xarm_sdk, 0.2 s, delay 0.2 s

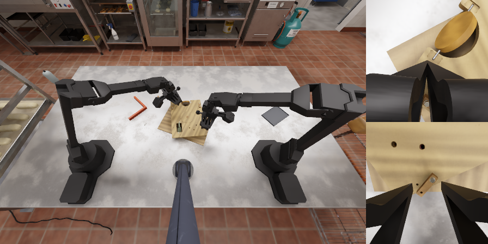R 231 -121 825, 0 1 -100, 95 -31 0, 34. L 404 39 809, 21 -27 -94, -79 -61 0, 0. Head 0 60. Camera -93 0 1412, 50 0 -87, 0 -100 0
right.set_servo_cartesian([231.2, -121.4, 825.2, -179.7, -0.3, 71.9])
right.set_gripper_position(432)
left.set_servo_cartesian([403.8, 39.1, 808.9, -179.9, -19.7, -52.3])
left.set_gripper_position(0)
head.move(0.0, 59.9)

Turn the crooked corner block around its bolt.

right.set_servo_cartesian([231.3, -121.8, 822.0, -179.7, -0.3, 71.9])
left.set_gripper_position(5)
